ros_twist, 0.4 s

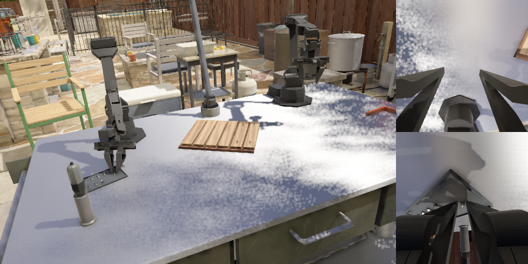R 373 -540 17, 56 -25 -79, 41 91 0, 13. L 326 351 191, 8 -4 -100, -42 -91 0, 54. Camera 1384 -551 574, -86 29 -41, 35 93 -8

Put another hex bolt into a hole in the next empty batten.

right_twist: {linear: {x: -0.003, y: -0.006, z: 0.000}, angular: {x: 0.00, y: 0.01, z: -0.02}}
right_gripper: {position: 0.002}
left_twist: {linear: {x: 0.000, y: 0.000, z: 0.000}, angular: {x: 0.00, y: 0.00, z: 0.00}}
left_gripper: {position: 0.054}
